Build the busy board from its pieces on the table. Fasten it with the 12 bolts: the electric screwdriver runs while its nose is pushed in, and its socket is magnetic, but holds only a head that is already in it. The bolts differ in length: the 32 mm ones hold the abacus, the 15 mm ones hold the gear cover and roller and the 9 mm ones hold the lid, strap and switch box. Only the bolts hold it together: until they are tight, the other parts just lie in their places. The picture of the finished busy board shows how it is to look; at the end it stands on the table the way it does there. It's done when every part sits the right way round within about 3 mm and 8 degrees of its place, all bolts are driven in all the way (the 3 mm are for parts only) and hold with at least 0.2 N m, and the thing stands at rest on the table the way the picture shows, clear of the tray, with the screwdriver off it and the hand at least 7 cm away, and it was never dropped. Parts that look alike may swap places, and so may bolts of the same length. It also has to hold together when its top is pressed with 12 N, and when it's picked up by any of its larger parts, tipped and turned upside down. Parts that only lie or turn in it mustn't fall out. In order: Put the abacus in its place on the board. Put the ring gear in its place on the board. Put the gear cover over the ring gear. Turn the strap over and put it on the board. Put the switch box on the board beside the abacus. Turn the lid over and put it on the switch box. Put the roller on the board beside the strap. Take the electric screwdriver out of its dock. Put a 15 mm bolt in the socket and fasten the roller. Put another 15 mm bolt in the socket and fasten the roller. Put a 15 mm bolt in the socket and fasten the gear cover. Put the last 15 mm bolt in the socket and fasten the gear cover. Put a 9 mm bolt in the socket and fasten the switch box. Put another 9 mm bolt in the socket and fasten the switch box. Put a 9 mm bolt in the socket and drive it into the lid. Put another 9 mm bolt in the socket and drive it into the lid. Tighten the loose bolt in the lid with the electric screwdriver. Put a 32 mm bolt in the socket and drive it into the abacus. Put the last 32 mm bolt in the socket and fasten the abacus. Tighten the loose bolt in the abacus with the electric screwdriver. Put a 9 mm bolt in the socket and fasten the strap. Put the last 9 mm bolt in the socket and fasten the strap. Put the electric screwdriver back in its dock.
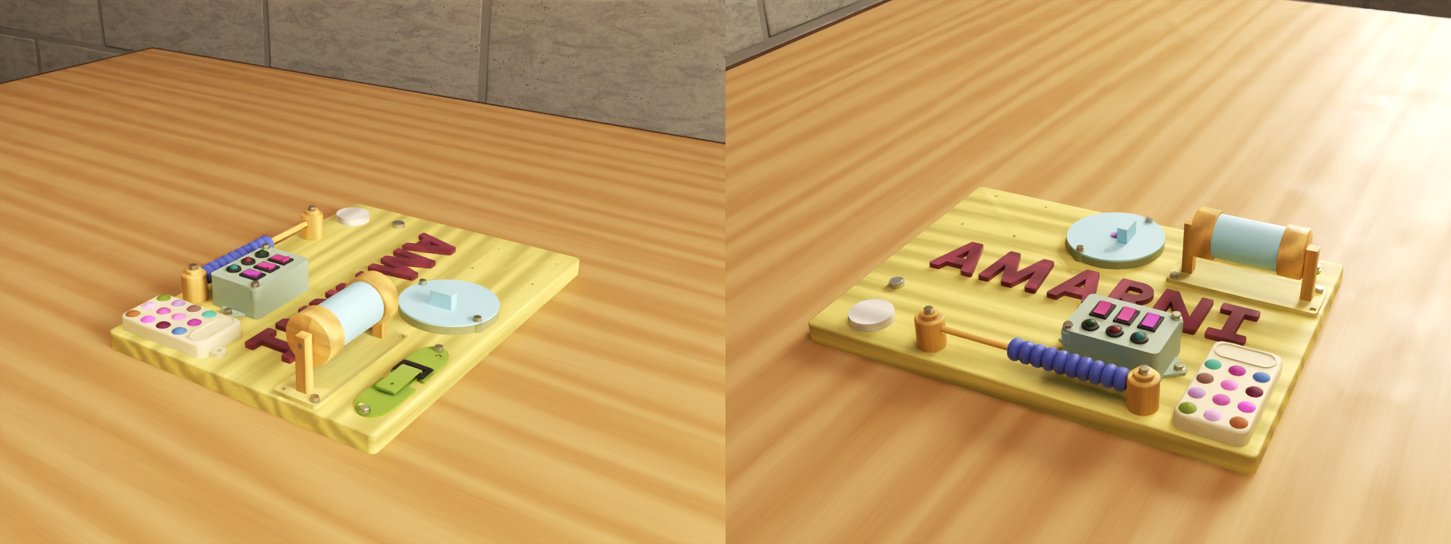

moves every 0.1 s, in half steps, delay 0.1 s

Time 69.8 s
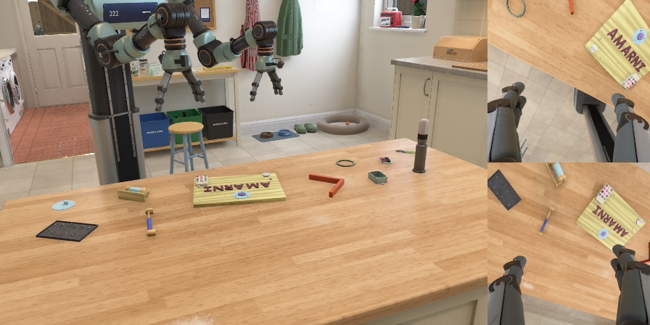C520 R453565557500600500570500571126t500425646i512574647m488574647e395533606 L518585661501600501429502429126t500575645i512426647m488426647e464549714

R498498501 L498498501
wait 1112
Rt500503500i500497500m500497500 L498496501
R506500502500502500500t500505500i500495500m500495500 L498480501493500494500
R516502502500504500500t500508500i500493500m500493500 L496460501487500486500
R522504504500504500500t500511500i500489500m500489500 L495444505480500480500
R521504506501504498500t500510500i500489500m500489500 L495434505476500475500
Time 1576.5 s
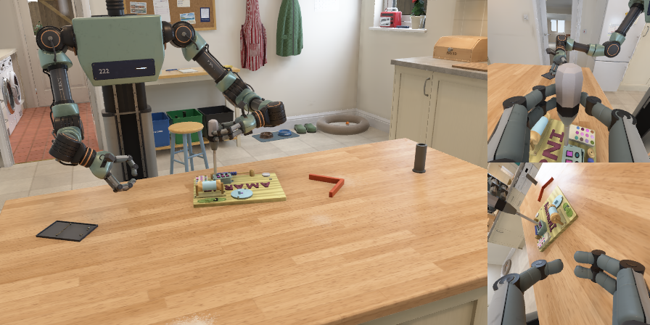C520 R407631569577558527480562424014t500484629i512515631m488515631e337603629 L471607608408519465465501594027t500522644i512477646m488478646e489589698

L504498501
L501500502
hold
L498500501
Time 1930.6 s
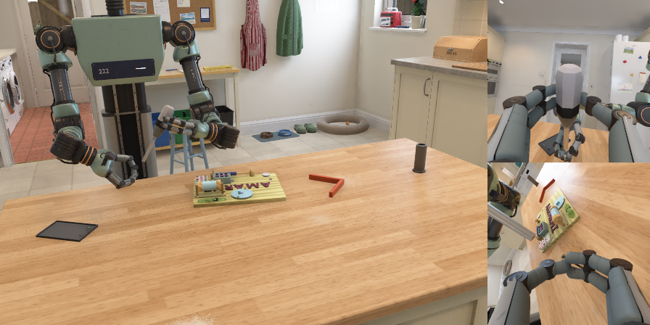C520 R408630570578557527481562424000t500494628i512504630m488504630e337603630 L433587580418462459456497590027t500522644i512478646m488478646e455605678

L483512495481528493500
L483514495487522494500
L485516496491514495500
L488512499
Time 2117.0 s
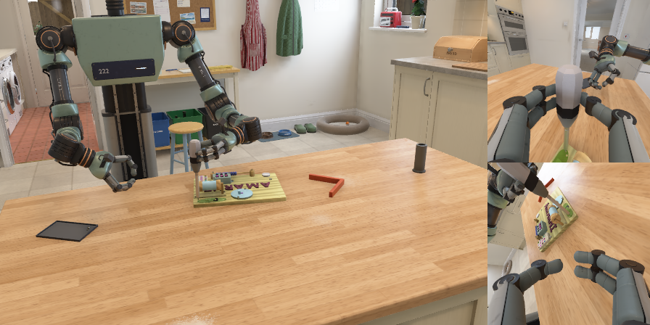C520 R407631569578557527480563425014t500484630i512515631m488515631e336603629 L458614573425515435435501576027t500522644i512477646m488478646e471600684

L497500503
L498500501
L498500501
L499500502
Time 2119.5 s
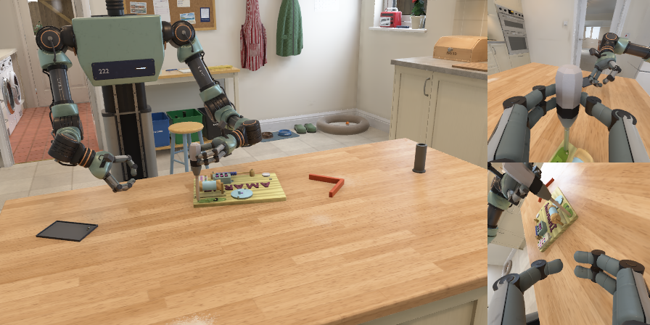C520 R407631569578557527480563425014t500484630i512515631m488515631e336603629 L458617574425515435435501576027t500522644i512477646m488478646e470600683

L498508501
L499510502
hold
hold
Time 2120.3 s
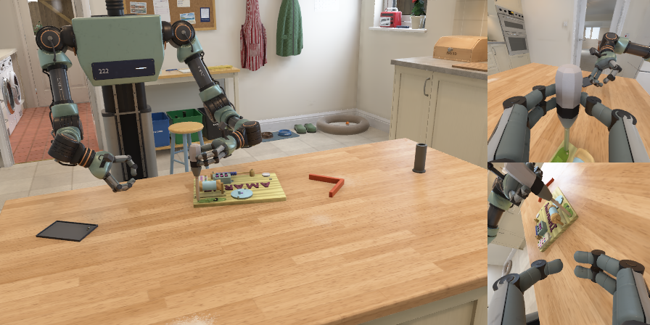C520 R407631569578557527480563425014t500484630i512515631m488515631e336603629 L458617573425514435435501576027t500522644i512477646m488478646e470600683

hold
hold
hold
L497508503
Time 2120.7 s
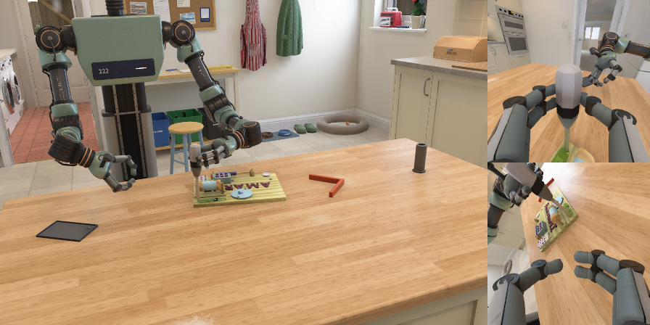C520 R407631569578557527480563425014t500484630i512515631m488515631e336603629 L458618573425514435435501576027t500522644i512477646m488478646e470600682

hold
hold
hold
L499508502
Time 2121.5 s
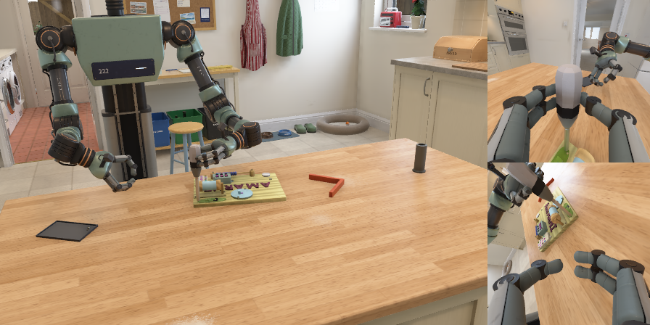C520 R407631569578557527480563425014t500484630i512515631m488515631e336603629 L458618573425514435435501576027t500522644i512477646m488478646e470600682

hold
hold
hold
L499508502
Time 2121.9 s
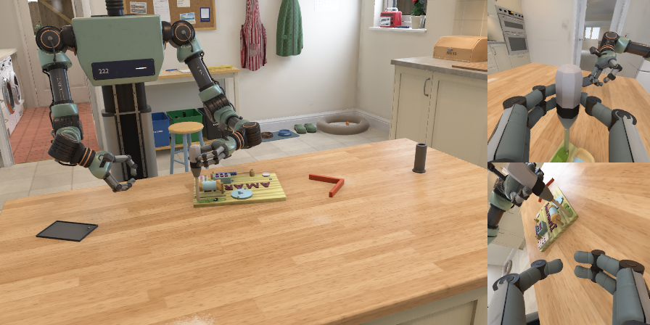C520 R407631569578557527480563425014t500484630i512515631m488515631e336603629 L458618573425514435435501576027t500522644i512477646m488478646e470600682

hold
hold
L499508504
hold
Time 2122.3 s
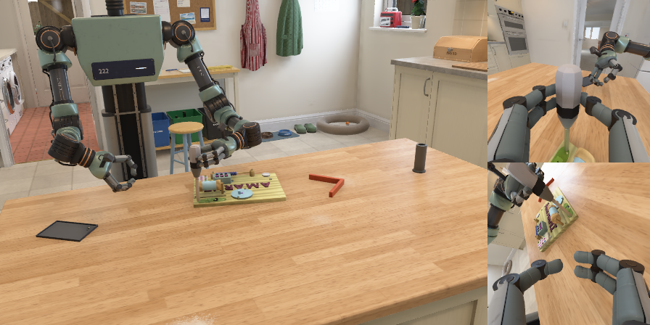C520 R407631569578557527480563425014t500484630i512515631m488515631e336603629 L458618573425514435435501576027t500522644i512477646m488478646e470600682

hold
L499508502
hold
hold
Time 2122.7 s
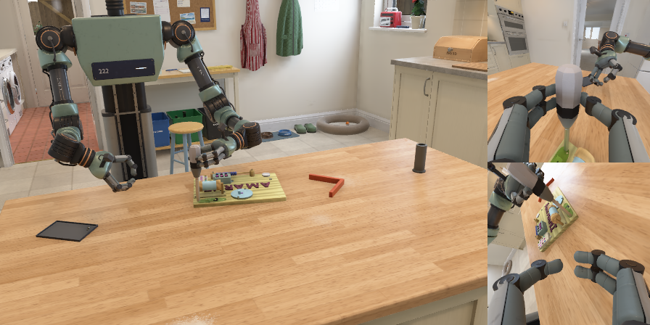C520 R407631569578557527480563425014t500484630i512515631m488515631e336603629 L458618573425514435435501576027t500522644i512477646m488478646e470600682

L499508504
hold
hold
L499510502
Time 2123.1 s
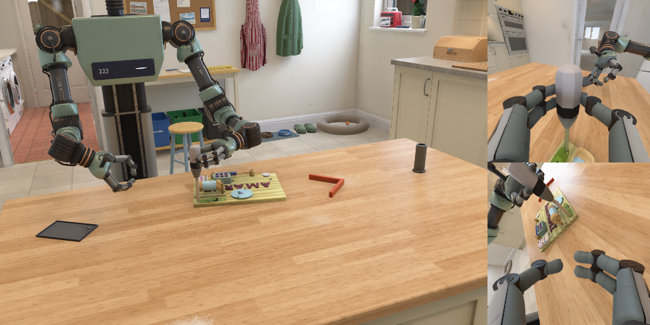C520 R407631569578557527480563425014t500484630i512515631m488515631e336603629 L458618573425514435435501576027t500522644i512477646m488478646e470600682

hold
L499508504t500467483i500523491m500522492
Lt500467483i500524491
Lm500524491
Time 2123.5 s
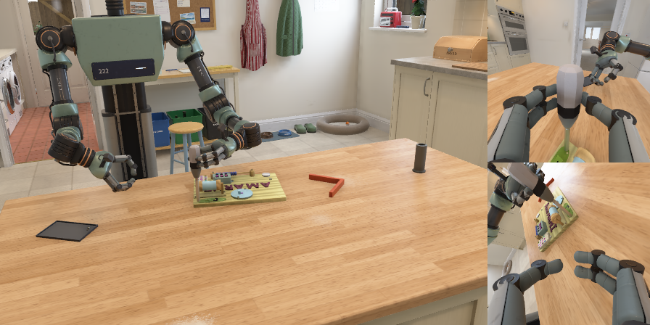C520 R407631569578557527480563425014t500484630i512515631m488515631e336603629 L458619573425514435435501576027t500523645i512478646m488478646e469600682

Li500525490
hold
Lm500525490
L499510502
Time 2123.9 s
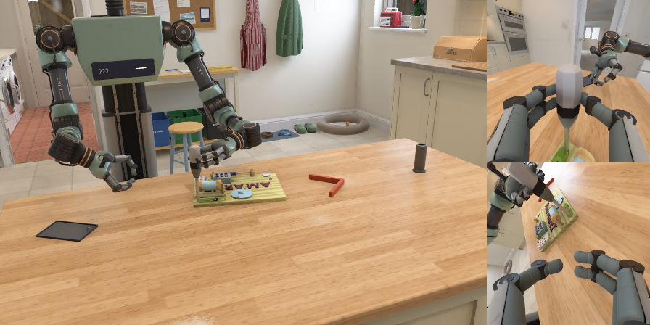C520 R407631569578557527480563425014t500484630i512515631m488515631e336603629 L458618573425514435435501576027t500522644i512478646m488478646e469600682

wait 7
L501508504
L501504504502496499500
L499500504502492499500
L499496504500490500500
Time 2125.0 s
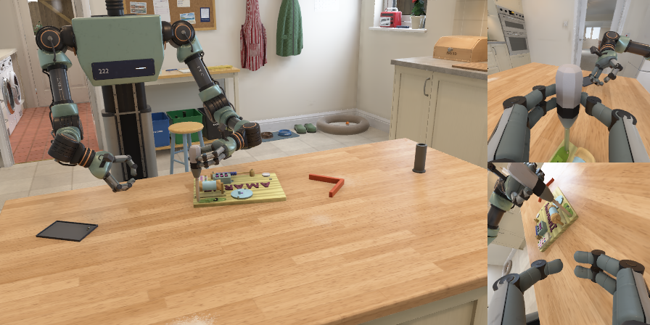C520 R407631569578557527480563425014t500484630i512515631m488515631e336603629 L458618573426514434434501575027t500522644i512477646m488478646e469601683

L499496504500490500500
L499496504500490500500
L497498503500492500500
L497496503500498500500
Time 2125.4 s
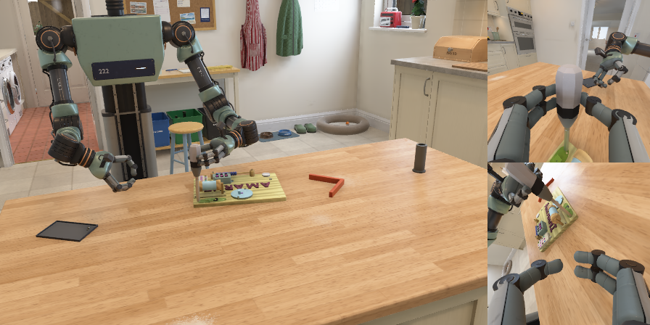C520 R407631569578557527480563425014t500484630i512515631m488515631e336603629 L458618573431514429429501570027t500522644i512477646m488478646e469602687

L498496501500504500500
L500496500500508500500
L500496500498508499500
L499494502498502499500
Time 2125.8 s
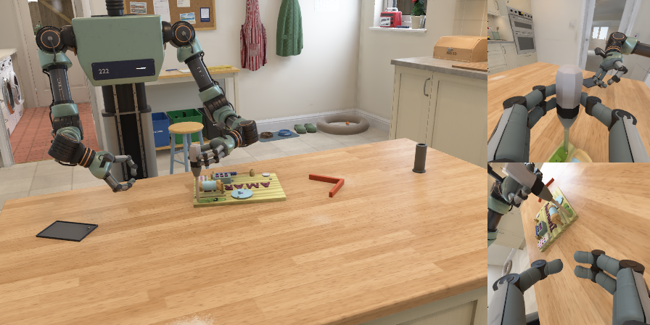C520 R407631569578557527480563425014t500484630i512515631m488515631e336603629 L458617573429514431430501571027t500522644i512477646m488478646e469601687

L497494503500496500500
L497494503500492500500
L498494501500492500500
L498492501498498499500
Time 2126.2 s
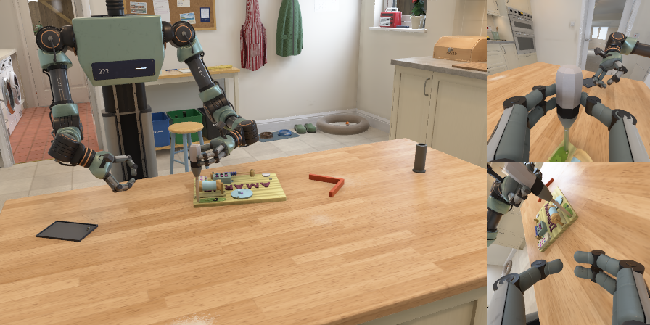C520 R407631569578557527480563425014t500484630i512515631m488515631e336603629 L458617573431514429429501570027t500522644i512477646m488478646e469601688

L498494501498504499500
L498494501500508500500
L499496502500508500500
L499496502500502500500
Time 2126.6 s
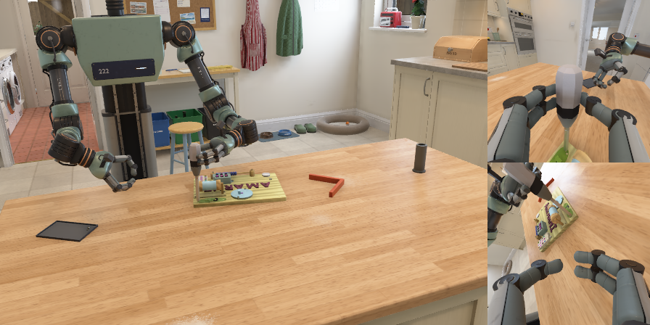C520 R407631569578557527480563425014t500484630i512515631m488515631e336603629 L458617573429514431430501571027t500522644i512477646m488478646e469601687

L499496502501496498500
L497494503501492498500
L497494503500492500500
L498494501500498500500
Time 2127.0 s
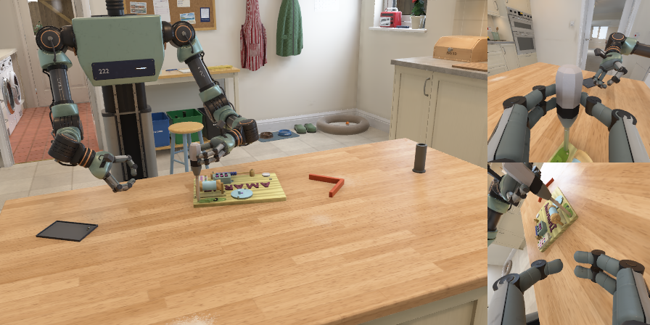C520 R407631569578557527480563425014t500484630i512515631m488515631e336603629 L458616573431515430429501570027t500522644i512477646m488478646e469601688

L499492502500504500500
hold
hold
L498496501
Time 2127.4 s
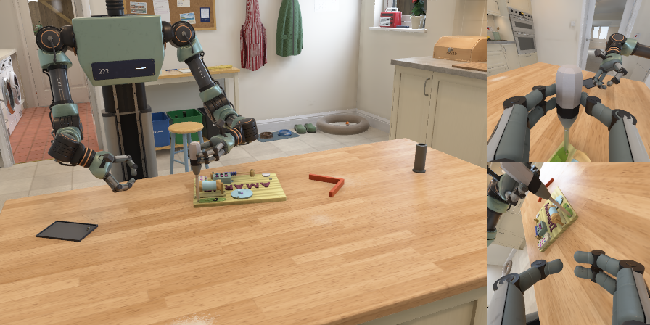C520 R407631569578557527480563425014t500484630i512515631m488515631e336603629 L458616574430515430429501571027t500522644i512477646m488478646e469601688

hold
hold
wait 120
R496498499498498499500 L498494501
R490502491491486502500 L498480501
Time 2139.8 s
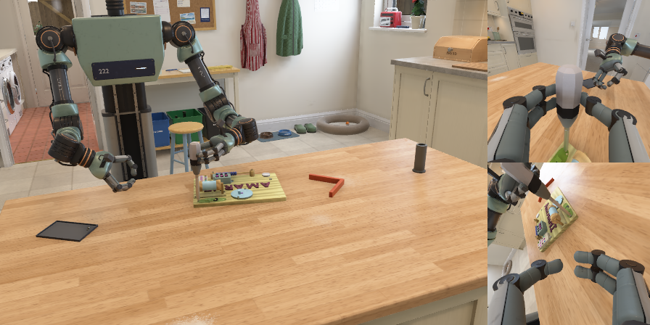C520 R407631569578557527481563425014t500484630i512515631m488515631e336603629 L458616573430515430429501571027t500522644i512477646m488478646e469601688

R480508480482472506500 L499462504
R473512470475460508500 L499442504
R469516463471452507500t500501500 L497428503498502501500
R469516461469450508500 L486418507495502509500
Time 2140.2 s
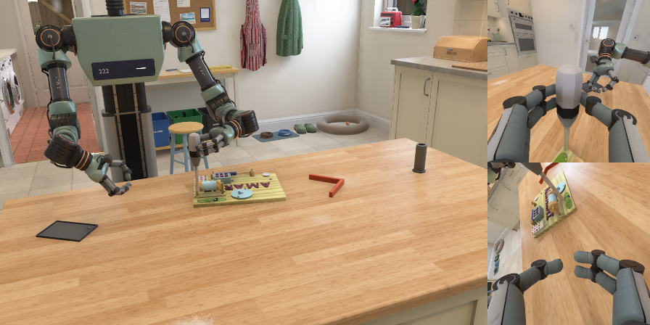C520 R403633564568564536498550414014t500484630i512515631m488515631e337600621 L458607574430515430429501571027t500522644i512477646m488478646e471600689

R471514461469452508500 L472420511492504521500
R471514463469450508500 L452432518487506534500
R470514465468450510500 L438450523480506544500
R471514468468450510500 L432462523479506548500
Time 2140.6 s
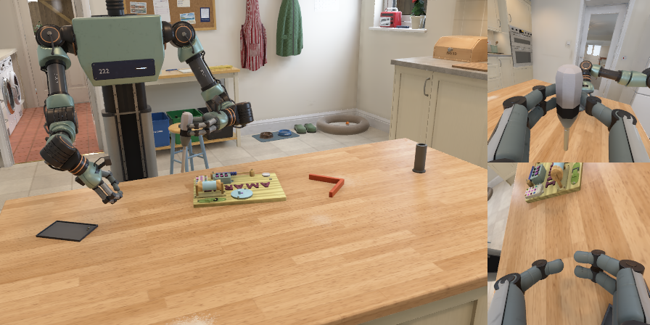C520 R397637555549577542529530409013t500485630i512515631m488515631e341591608 L450591576427496432432493573027t500522644i512477646m488478646e471600691

R471514468469450508500i500499500m500499500 L437468520482508545500
R470514465467450508500 L450474518484506535500
R471514463467450508500 L466482512489504524500
R472514466469450508500 L483490508495502511500
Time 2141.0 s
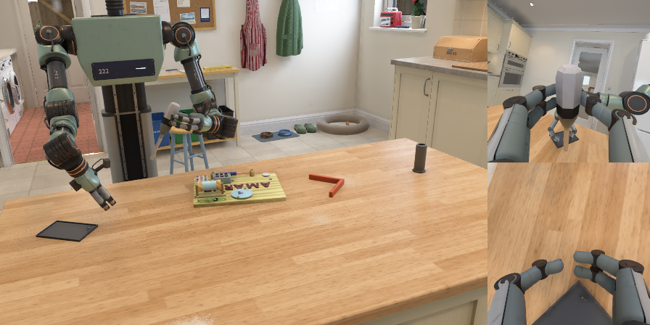C520 R391641547529589536560513421013t500485630i512514631m488514631e345584602 L438584580430466437439483577027t500522644i512477646m488478646e457606692

R472514466466450510500
R471516468466450510500
R469516467467450508500
R469514467469450508500
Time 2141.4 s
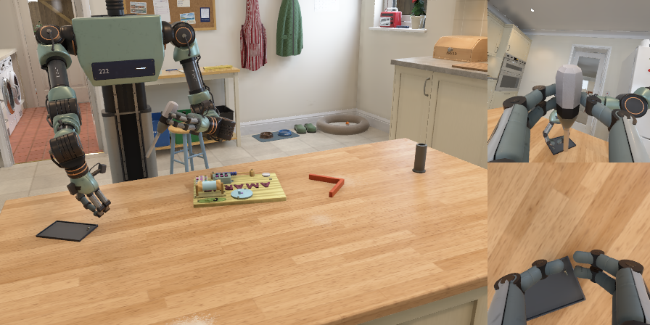C520 R385645539511597521585502448012t500485630i512514631m488514631e348582601 L437583581431463438440482578027t500522644i512477646m488478646e454606692

R468514471471452509500
R474510474473458507500
R480510480480468505500
R490504489489484503500
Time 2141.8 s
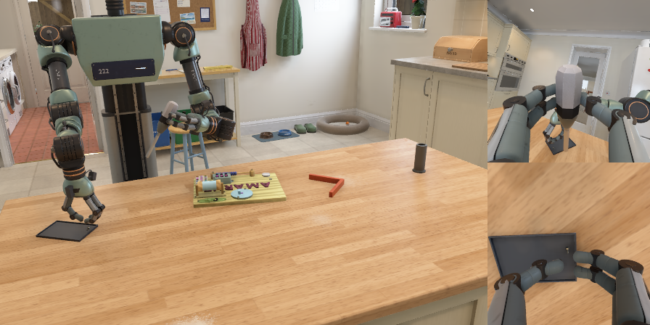C520 R378648533502600503598499479012t500485630i512514631m488514631e348586605 L437583581431463438440482578027t500522644i512477646m488478646e454606692

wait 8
Lt500469485
hold
hold
hold
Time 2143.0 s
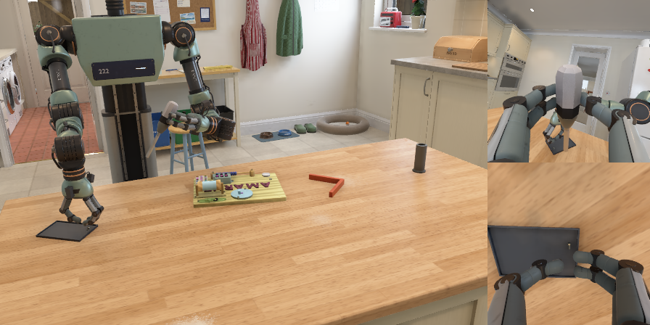C520 R378649532501600500599500483012t500485630i512514631m488514631e347587606 L437583581431463438440482578027t500522644i512477646m488478646e454606692

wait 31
R499502502
R500516506498498499500t500503498i500497498m500497498
R500526508t500507496i500494497m500494497
R500524506t500510494i500492496m500492496
R499516504t500508496
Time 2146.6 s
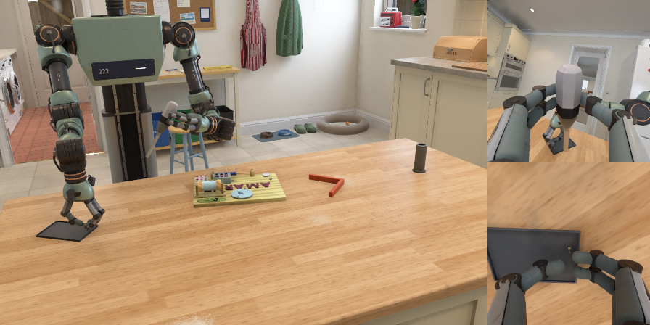C520 R378652533501600500599499484007t500487628i512512629m488511629e347587607 L437583581431463438440482578027t500522644i512477646m488478646e454606692

R499508502t500497503i500502502m500503502
R498502501
R495498503
R491498504
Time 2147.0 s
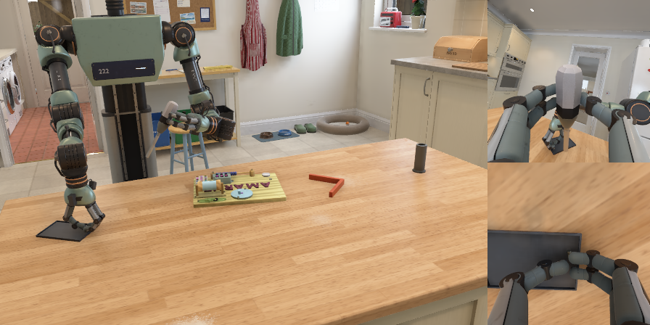C520 R378655533501600499599499484003t500490628i512509629m488510629e347587606 L437583581431463438440482578027t500522644i512477646m488478646e454606692

R491498504
R491498504
R491498504
R491496504
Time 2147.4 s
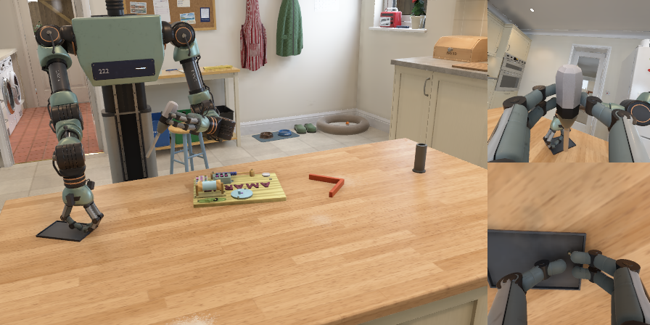C520 R377655533501600499599499484007t500488629i512511630m488512630e346588607 L437583581431463438440482578027t500522644i512477646m488478646e454606692

R493496502
R495494503500498500500
R499484502497494497500
R504478501493490496500t500498500i500502500m500501500
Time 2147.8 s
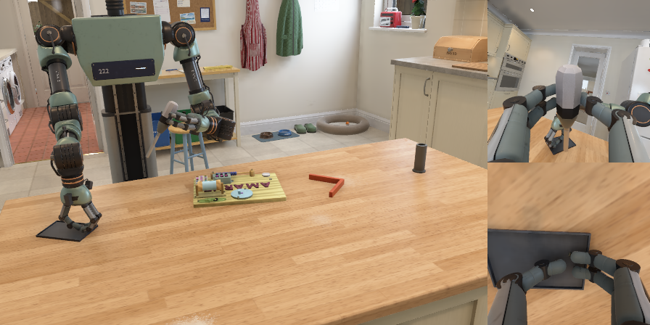C520 R375655533501600499599499484007t500488629i512511630m488512630e346589608 L437583581431463438440482578027t500522644i512477646m488478646e454606692

R506478502487482494500
R506480502484474491500i500502500m500502500
R504484501484472491500
R502488499486476492500
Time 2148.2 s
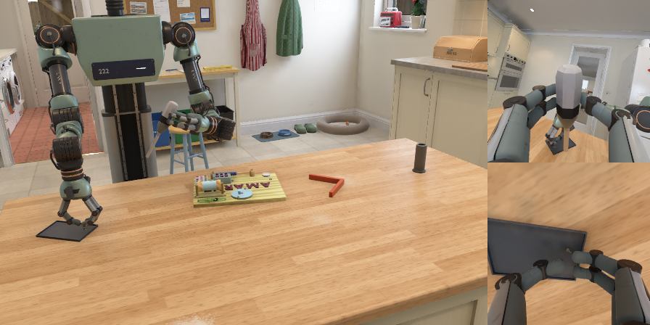C520 R377650533506599491600494498010t500486629i512513630m488513630e344593613 L437583581431463438440482578027t500522644i512477646m488478646e454606692

R502492501
R499496502496496499500
R499498502
hold
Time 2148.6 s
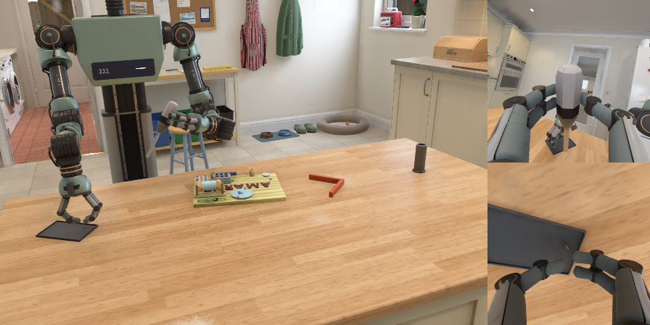C520 R377649533511598485599491509011t500486629i512513630m488514630e343595616 L437583581431463438440482578027t500522644i512477646m488478646e454606692

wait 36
Lt500469484
hold
hold
hold
hold
hold
R499504504500494500500t500501500
R498516506502484501500t500503499i500498499m500498499
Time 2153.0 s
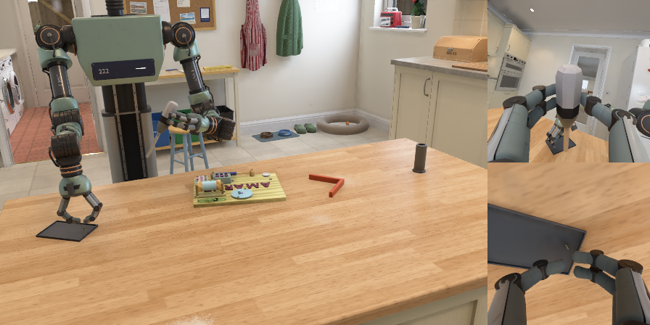C520 R377649533510598485599491510011t500486629i512513630m488514630e343595616 L437583581431463438440482578027t500522644i512477646m488478646e454606692

R498522506502482501500t500506497i500496498m500496498
R499522504500488500500t500506497i500495498m500495498
R499516502
Rt500496503i500502502m500501502
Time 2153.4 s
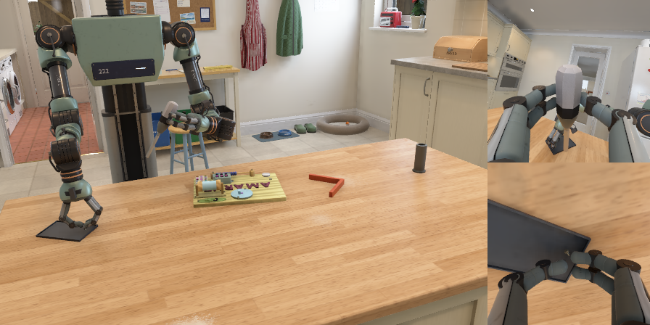C520 R377653534512598487598491520003t500491627i512510629m488511629e342595616 L437583581431463438440482578027t500522644i512477646m488478646e454606692

R498498501i500503502
hold
hold
hold
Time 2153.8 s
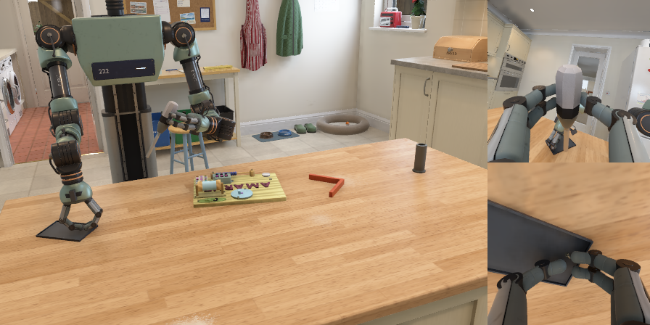C520 R377654534512598487598491520007t500488629i512511630m488511630e342595616 L437583581431463438440482578027t500522644i512477646m488478646e454606692

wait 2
R499500502
R499502502
R499504502
R499504504
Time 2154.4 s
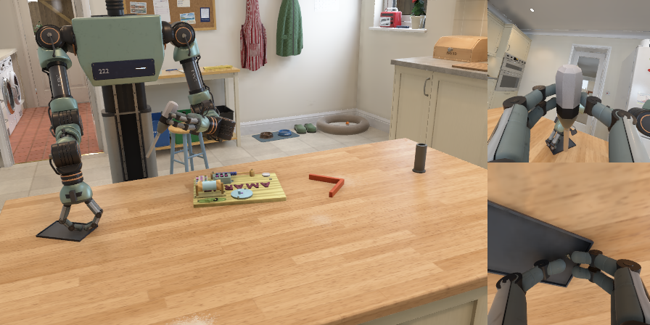C520 R377655534512598487598491520008t500487630i512512630m488511631e342595616 L437583581431463438440482578027t500522644i512477646m488478646e454606692

R499504504
R499504502
R499498502
hold
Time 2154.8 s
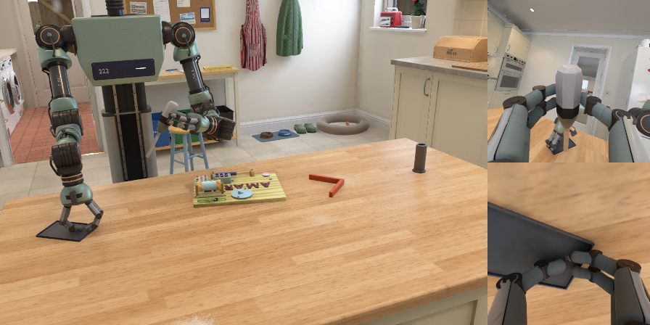C520 R377656534512598487598491520007t500487629i512512630m488511631e342595616 L437583581431463438440482578027t500522644i512477646m488478646e454606692

hold
hold
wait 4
Rt500506500i500495500m500495500
R498500501
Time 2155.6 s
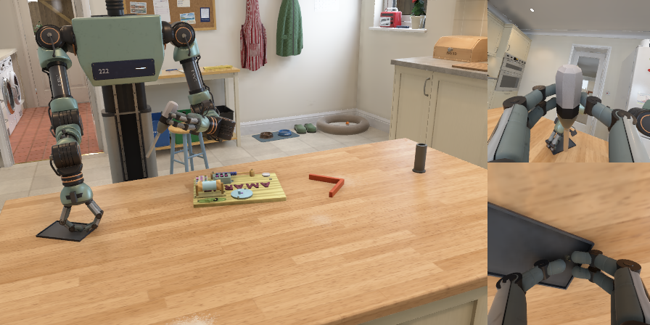C520 R377656534512598487598491520008t500487629i512512630m488511631e342595616 L437583581431463438440482578027t500522644i512477646m488478646e454606692

R498504501m500495500
Rt500504500i500496501m500496500
Rt500500499i500499500m500499499
Rt500502498i500498499m500497498
